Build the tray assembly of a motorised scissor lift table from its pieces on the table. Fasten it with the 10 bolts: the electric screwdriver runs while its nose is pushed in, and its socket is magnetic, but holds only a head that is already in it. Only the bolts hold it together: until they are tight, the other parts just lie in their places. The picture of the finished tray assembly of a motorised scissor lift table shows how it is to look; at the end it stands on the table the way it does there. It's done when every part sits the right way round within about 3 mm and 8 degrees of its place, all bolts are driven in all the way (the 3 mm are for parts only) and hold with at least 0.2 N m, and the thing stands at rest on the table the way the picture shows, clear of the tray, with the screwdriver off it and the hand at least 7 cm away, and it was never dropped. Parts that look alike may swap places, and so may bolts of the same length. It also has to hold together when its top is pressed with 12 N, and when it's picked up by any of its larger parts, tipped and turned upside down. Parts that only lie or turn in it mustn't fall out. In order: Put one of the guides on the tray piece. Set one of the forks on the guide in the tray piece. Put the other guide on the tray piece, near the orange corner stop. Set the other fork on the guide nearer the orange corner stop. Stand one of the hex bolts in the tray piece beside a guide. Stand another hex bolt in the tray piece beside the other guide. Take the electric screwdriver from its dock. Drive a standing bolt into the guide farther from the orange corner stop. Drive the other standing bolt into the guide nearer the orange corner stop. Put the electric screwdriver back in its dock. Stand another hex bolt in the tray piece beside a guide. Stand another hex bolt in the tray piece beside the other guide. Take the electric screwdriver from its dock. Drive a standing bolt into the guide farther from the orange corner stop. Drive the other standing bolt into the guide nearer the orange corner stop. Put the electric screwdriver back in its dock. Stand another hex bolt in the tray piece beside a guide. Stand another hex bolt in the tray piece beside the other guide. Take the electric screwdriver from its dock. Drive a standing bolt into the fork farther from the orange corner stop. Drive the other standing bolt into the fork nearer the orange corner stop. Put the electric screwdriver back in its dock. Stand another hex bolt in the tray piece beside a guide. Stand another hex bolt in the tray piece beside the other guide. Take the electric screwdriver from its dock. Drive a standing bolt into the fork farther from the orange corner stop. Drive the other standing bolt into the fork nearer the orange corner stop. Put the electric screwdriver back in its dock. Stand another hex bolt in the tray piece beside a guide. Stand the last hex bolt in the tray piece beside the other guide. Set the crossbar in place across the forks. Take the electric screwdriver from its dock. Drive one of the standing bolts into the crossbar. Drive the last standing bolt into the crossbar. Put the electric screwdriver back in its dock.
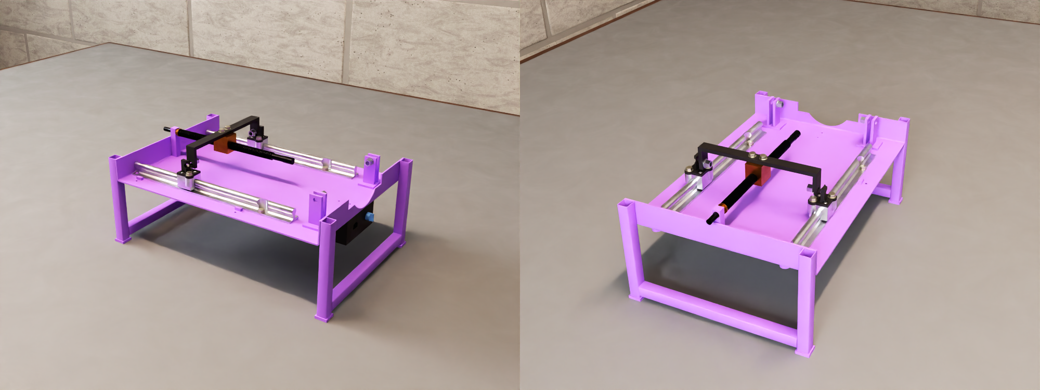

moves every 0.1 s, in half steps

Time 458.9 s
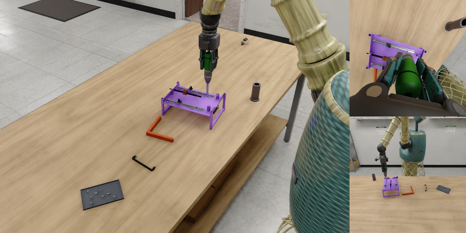C538 R535677571501600500588499453035e554535488

hold
R500506497
hold
hold
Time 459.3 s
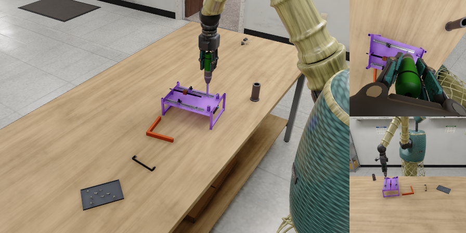C538 R535678571501600501588499453035e553536488

R501504499
hold
hold
R499506499
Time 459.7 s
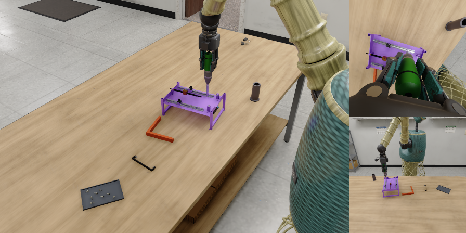C538 R535678571501600500588499453035e554536488

hold
hold
R501506499
hold
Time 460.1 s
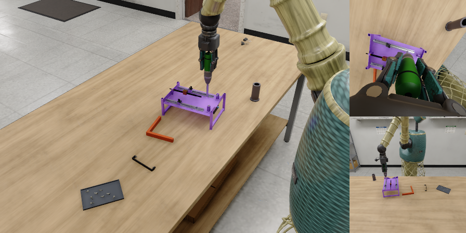C538 R535678571501600500588499453035e553536488

hold
hold
hold
R501506499
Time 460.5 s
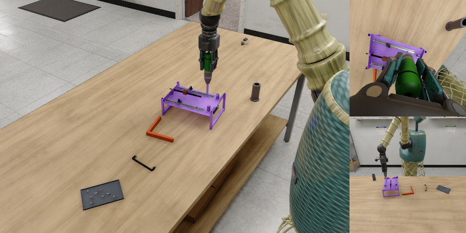C538 R535678571501600500588499453035e553536488

hold
hold
R500506497
hold
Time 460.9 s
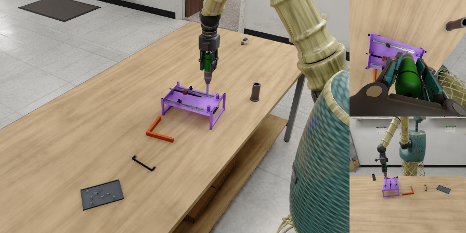C538 R535678571501600500588499453035e553536488

hold
R501506499
R501508499
hold
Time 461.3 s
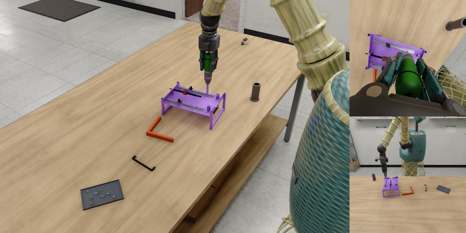C538 R535679571501600500588499453035e553536489

hold
hold
hold
hold
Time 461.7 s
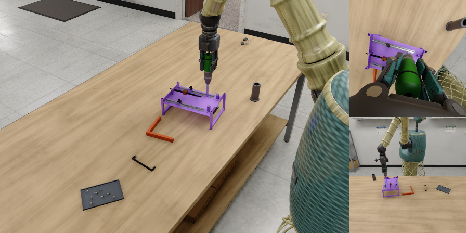C538 R535679571501600500588499453035e553536489

hold
hold
Re526494525
hold
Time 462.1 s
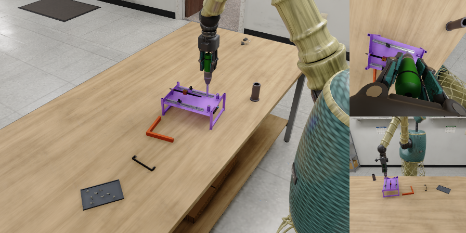C538 R535679571501600501588499453035e555535490

hold
hold
hold
hold
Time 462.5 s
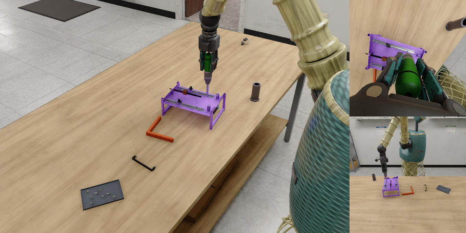C538 R535679571501600501588499453035e557535491

hold
hold
hold
hold
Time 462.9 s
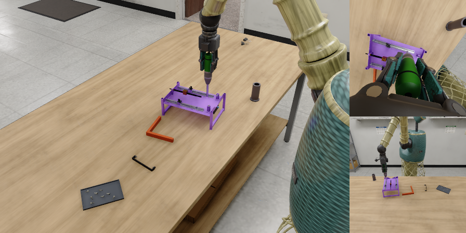C538 R535679571501600500588499453035e557535491

hold
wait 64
R500504497
R500500497
R500498497
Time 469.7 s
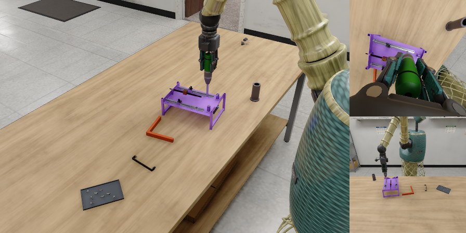C538 R535678571501600501588499453035e557535490

R499494499
R499486499
R499474499
R500458497499500501500
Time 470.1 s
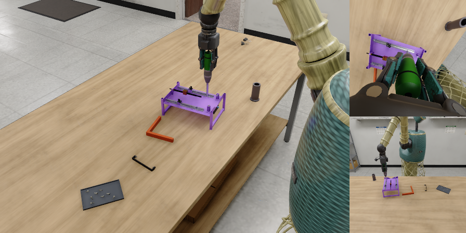C538 R535676572501600500588499453035e557534489

R503450497
R501446499
R500444497
R499444493
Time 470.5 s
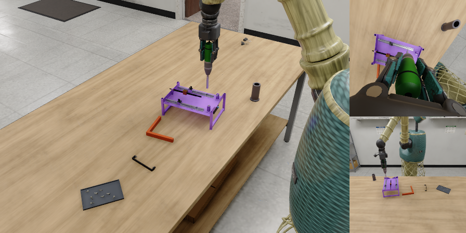C538 R535665571501600499588499453035e561530483

R499448484
R499454473
R498462460
R500470445
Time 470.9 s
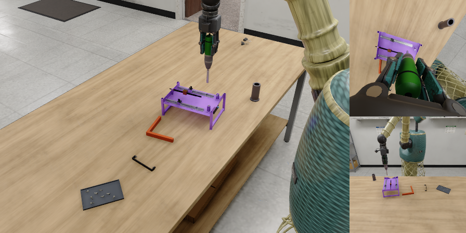C538 R535655566501600500588499453035e563526474

R503484434
R506498428
R504508432
R500518439
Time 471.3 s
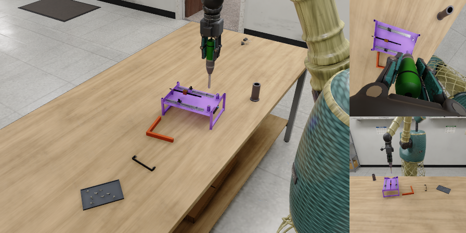C538 R535655551501600500588499453035e565523461

R497524450
R497530462
R498532474
R499532484
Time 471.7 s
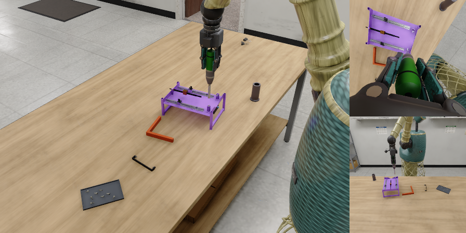C538 R534662542501600500588499453035e564524458

R500530492
R501524496
R501516499
R501508499
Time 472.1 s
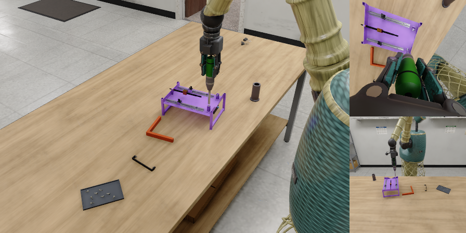C538 R534668541501600499588499453035e562525462

hold
R501498499
hold
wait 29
R501500499
